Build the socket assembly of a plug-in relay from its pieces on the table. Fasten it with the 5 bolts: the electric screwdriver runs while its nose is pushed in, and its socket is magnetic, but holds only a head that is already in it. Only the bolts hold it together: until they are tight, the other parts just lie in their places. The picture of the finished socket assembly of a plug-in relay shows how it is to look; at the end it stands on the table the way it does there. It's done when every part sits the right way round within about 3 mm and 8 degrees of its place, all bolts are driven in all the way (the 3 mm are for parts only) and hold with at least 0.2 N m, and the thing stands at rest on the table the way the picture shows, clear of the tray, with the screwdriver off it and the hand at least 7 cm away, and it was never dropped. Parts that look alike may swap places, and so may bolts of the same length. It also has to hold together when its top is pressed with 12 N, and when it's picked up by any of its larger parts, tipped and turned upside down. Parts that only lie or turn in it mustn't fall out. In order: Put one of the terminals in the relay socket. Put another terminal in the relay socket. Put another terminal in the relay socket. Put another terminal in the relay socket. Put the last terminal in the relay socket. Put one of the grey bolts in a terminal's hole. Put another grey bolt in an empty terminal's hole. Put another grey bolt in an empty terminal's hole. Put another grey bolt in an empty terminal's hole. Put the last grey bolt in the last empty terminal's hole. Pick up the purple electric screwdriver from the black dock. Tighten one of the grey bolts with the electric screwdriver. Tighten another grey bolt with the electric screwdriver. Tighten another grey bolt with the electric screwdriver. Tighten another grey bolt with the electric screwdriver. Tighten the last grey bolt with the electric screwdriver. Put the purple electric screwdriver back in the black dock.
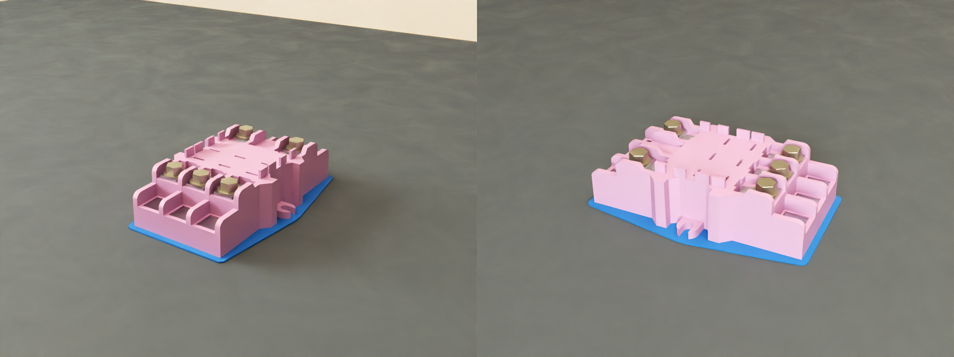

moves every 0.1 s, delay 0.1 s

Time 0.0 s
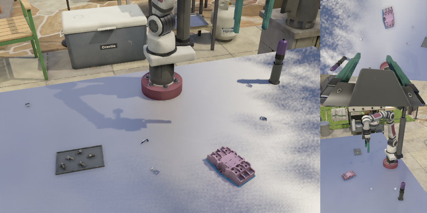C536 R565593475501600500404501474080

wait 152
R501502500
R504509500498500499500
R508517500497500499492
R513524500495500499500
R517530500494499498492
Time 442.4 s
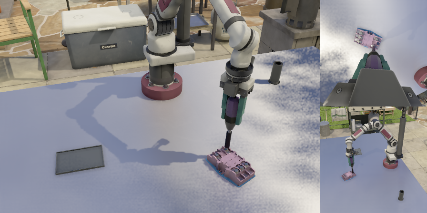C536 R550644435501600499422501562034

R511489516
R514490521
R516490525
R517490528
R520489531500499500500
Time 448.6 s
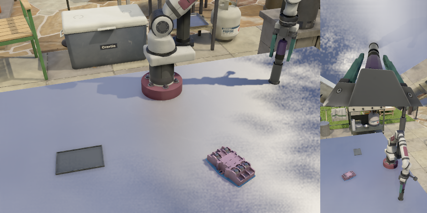C536 R620654547501600498417502555058

R499475499
R500469499
R501466499
R501466499
R501468499
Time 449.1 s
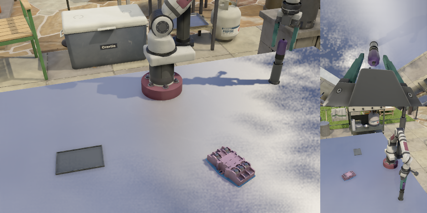C536 R620641547502600498417502555058

R500472500
R500478500
R500485501
R500492501
R499497501
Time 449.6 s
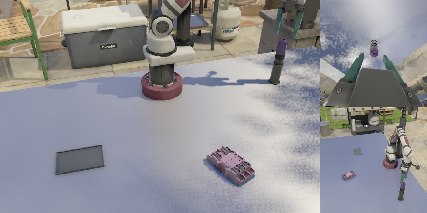C536 R620628547502600498417502555058

hold
R500500500
hold
hold
hold
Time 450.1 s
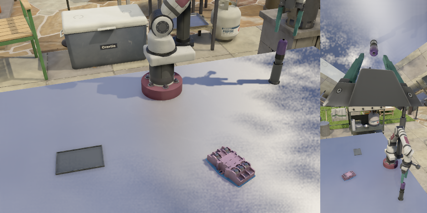C536 R620627547501600498417502555058

hold
hold
hold
hold
hold
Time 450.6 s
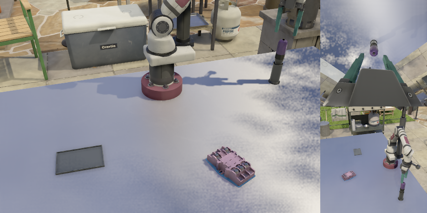C536 R620627547501600498417502555058

done
